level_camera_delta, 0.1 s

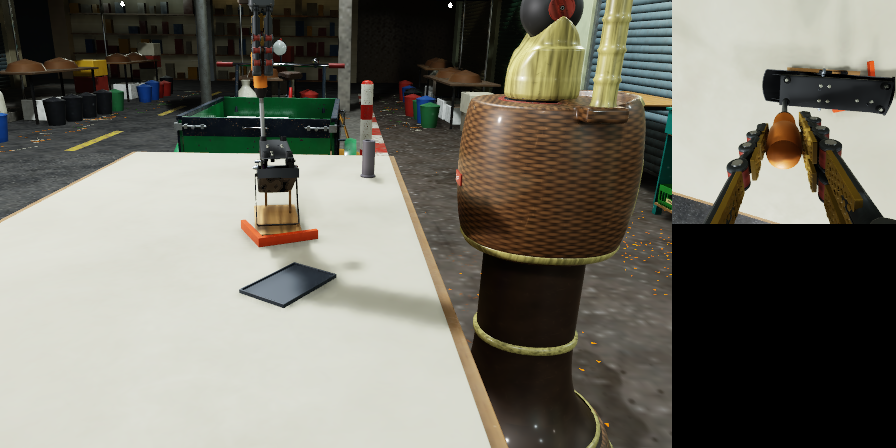R -169 52 1298, -2 99 12, 24 12 -96, 36. Base. Camera 400, 0 31 95, 100 -1 0

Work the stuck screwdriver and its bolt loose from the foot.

R500505499500500500484 B500500500
